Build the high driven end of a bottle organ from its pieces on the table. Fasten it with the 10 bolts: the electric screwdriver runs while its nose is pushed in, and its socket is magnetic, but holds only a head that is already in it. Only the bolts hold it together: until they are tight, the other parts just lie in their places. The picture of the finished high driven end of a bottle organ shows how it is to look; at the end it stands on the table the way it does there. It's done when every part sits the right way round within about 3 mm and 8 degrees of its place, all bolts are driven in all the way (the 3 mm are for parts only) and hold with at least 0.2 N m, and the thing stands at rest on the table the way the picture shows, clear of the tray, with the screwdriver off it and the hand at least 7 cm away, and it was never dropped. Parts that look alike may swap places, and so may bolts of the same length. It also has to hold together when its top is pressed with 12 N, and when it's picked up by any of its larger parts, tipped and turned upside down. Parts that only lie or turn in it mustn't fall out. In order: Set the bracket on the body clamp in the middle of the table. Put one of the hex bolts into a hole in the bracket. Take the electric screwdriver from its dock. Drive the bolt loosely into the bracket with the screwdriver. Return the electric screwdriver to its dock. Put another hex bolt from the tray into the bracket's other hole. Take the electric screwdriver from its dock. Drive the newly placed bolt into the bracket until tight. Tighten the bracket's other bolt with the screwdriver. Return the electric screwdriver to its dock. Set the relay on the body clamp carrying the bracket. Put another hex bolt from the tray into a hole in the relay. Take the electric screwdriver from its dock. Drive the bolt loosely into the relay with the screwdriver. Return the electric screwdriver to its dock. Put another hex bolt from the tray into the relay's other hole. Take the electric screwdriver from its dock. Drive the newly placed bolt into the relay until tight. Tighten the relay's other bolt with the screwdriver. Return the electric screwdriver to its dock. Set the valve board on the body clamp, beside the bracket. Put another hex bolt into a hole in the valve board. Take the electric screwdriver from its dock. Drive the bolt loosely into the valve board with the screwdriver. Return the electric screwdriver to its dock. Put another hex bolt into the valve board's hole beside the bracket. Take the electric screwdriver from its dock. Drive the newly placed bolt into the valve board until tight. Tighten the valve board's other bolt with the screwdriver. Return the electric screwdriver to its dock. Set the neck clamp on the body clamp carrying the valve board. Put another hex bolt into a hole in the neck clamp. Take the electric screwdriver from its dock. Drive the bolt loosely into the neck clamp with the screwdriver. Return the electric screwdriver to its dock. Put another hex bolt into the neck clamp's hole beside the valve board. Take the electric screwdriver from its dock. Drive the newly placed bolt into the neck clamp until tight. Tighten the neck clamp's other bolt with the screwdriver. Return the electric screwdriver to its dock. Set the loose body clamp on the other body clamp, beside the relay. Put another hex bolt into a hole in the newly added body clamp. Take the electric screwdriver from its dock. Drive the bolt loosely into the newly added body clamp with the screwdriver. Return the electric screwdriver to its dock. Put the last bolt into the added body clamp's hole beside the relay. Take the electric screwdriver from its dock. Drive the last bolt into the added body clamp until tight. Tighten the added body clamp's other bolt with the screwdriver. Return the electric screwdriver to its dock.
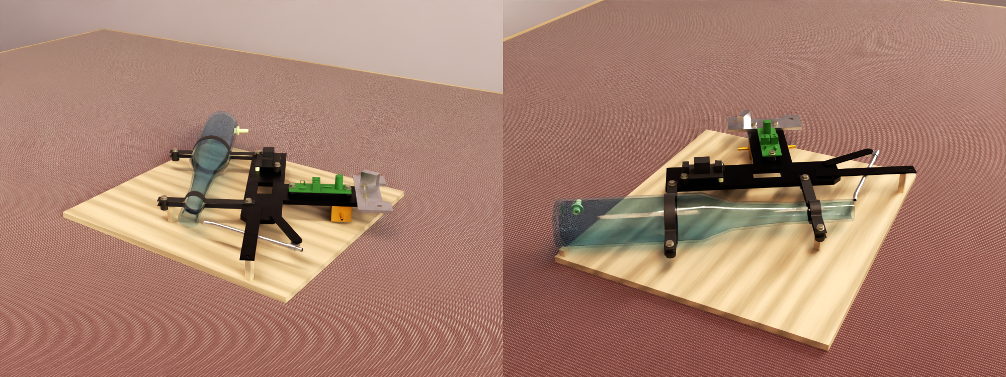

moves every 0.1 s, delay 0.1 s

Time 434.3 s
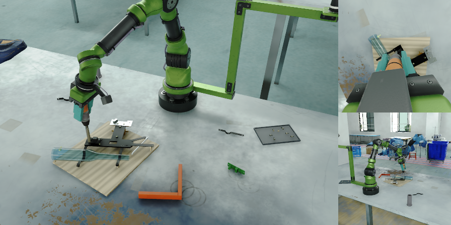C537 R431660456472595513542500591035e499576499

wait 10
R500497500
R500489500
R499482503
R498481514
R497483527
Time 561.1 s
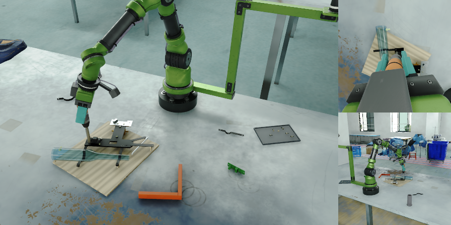C537 R430662455469595499496500600035e497573506

hold
hold
R500505501
hold
hold
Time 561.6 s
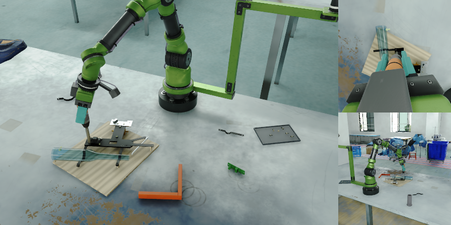C537 R430662455469595499496500600035e497573506

hold
hold
hold
hold
hold
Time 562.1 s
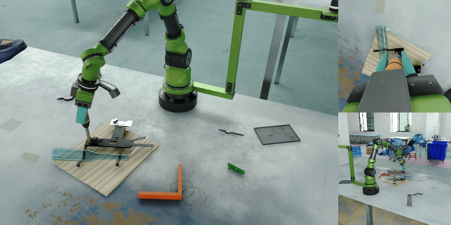C537 R430662455469595499495500600035e497573506

hold
hold
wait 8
R500502500
R500500500
R500499500500498500500
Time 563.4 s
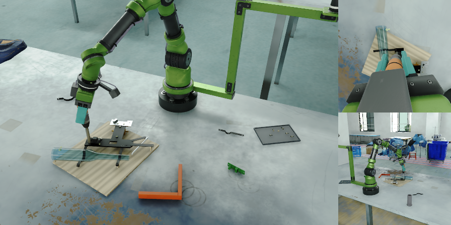C537 R430662455469595499496500600035e497573506

R500499500500495500500
R500499500500495500500
hold
R500497500
R500496500
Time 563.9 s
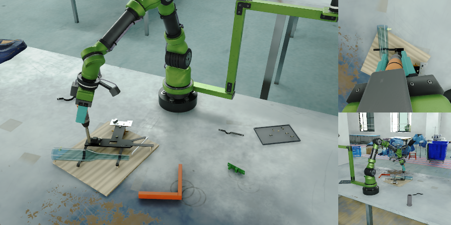C537 R430661455469595497490500600035e497573507

hold
hold
R501499500
hold
hold
Re503501497
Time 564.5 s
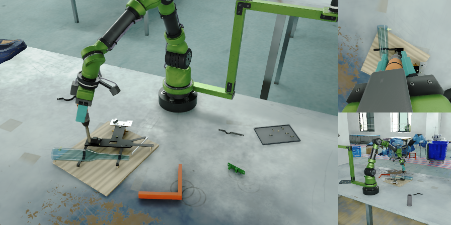C537 R430660455469595497490500600035e497573507

hold
hold
hold
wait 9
R500497500
R500489500
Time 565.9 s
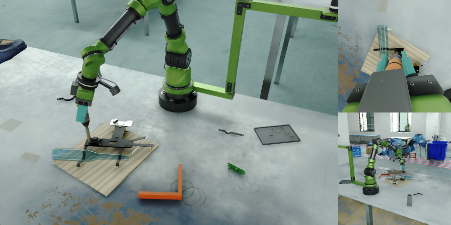C537 R430660455469595497490500600035e498573506

R499481503
R498479513500502500500
R496482525500504500500
R495485539500505500500
R494487549500506499500
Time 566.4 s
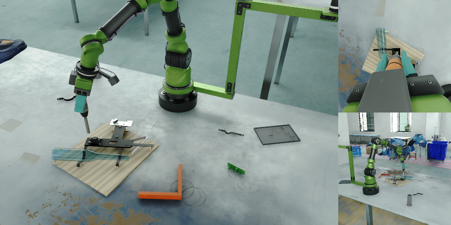C537 R429652460469595498493500600035e500571512

R493489552500506499500
R492491551501506500500
R494492549501506500500
R495492548500507499500
R494492549500507499500
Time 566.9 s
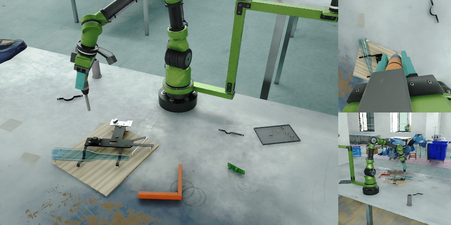C537 R425647487469595501504500600035e504567526

R493492550500506500500
R492491550501506500500
R493491550501507500500
R494493550500507500500
R496495551500506500500
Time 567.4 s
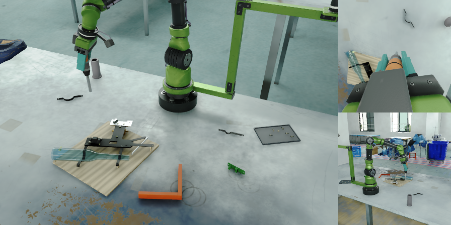C537 R421643513470595505516500599035e508567536

R496496551500506500500
R494496551501507500500
R492496551501507500500
R493497552500507500500
R494497553500506501500
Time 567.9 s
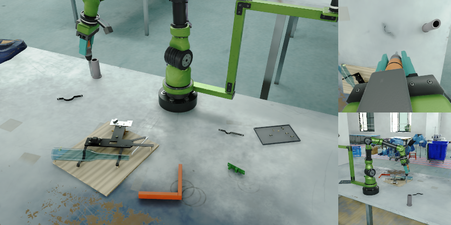C537 R417641541471595509528500596035e509567538

R494498553501506501500
R493499552501507500500
R493500550500507500500
R494501549500506501500
R495502546501506501500
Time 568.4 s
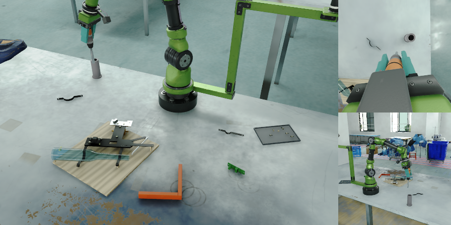C537 R413640568472595512539500592035e499568532

R495502538501505501500
R495502530501504501500
R496502521
R498501513500502500500
hold
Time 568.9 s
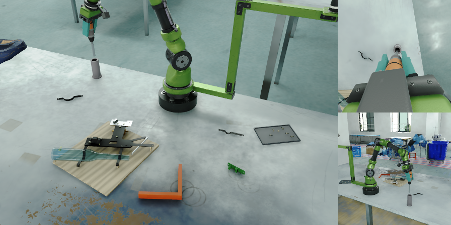C537 R410642586472595515546500589035e485571531

hold
hold
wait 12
R500500500
R500505500
R500513499
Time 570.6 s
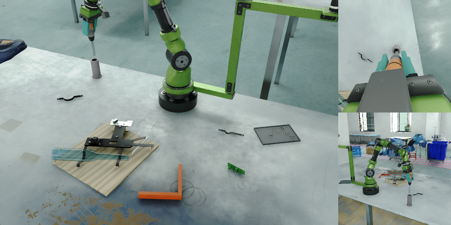C537 R410642589472595515547500588035e484572531

R500521499
R500526499
R501529500
R501530501
R500527500
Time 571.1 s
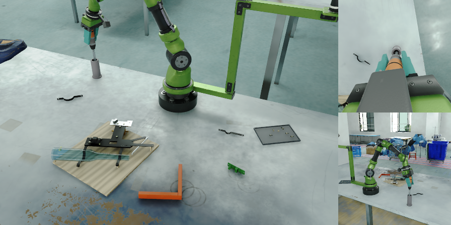C537 R410654588472595515548500588035e481573531

R500523500
R500519499e490505499
R500515500
R499512499e491505497
R499510500500500501521
